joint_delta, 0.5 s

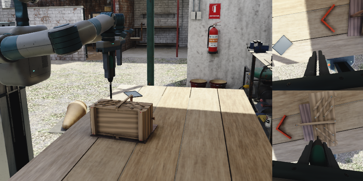R joints 98 22 -81 108 -79 99 -72, 527 -34 1048, 0 1 -100, -34 -94 -1, 32. L joints 91 61 -71 125 -77 106 -115, 468 323 1043, -1 0 -100, -1 -100 0, 7. Torso joints 672. Base. Camera 962 -1292 1329, -23 94 -26, 97 23 -2

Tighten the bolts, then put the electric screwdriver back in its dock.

R489503494504488494499490 L500499500499499500499501 B500500500
